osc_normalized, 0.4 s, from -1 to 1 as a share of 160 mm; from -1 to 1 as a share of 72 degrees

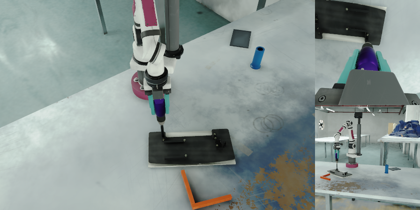R 270 112 174, 2 2 -100, 24 -97 -2, 37. Camera 812 264 857, -63 -18 -76, -21 98 -6

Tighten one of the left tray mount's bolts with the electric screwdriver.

[0.001, 0.013, -0.004, 0.000, 0.000, 0.000, 1.00]
